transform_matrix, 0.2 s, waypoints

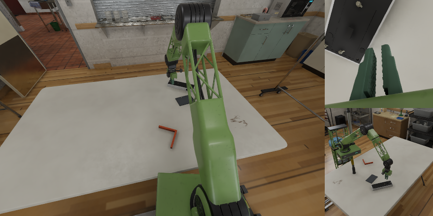R 950 136 54, 3 -9 -100, -91 -41 1, 11. Base. Head 2 48. Camera 19 197 747, 67 2 -74, 3 -100 0
matrix: 0.407 -0.913 0.030 0.950 -0.908 -0.408 -0.095 0.136 0.099 0.011 -0.995 0.054; gripper: 0.011
base: 0.000 0.000 0.000
head: 0.034 0.836

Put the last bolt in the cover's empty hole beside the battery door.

matrix: 0.603 -0.797 0.021 0.900 -0.795 -0.603 -0.064 0.116 0.064 0.021 -0.998 0.049; gripper: 0.018
